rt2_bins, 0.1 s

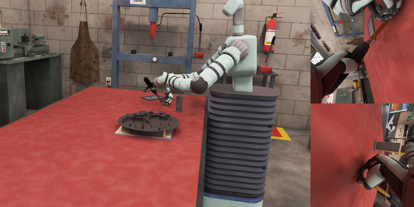R 477 20 2, 58 32 -75, -59 80 -11, 0, tips 15 35 89, 16 46 91, 6 37 53. L 584 101 97, 75 1 -66, -17 97 -18, 0, tips 20 -59 97, 17 -61 104, 4 -32 102. Base. Camera 225 1936 501, 15 -96 -25, -98 -17 5

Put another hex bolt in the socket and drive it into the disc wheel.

0 128 128 128 128 128 128 255 128 128 128 128 128 128 128 128 128 128 128 128 128 128 128 255 128 128 128 128 128 128 128 128 128 128 128 128
